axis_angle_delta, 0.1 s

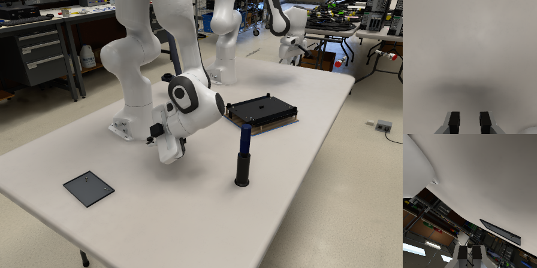R 246 -506 854, -77 -31 -56, 62 -56 -55, 6. L 401 501 891, 0 1 -100, -34 -94 -1, 24. Camera 842 -1113 1375, -47 72 -51, 84 54 -1

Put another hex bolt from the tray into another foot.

right position: 1.0 5.2 0.1; rotation: 0.92 0.08 0.38 10.4; gripper: 0.0
left position: 0.0 0.0 0.0
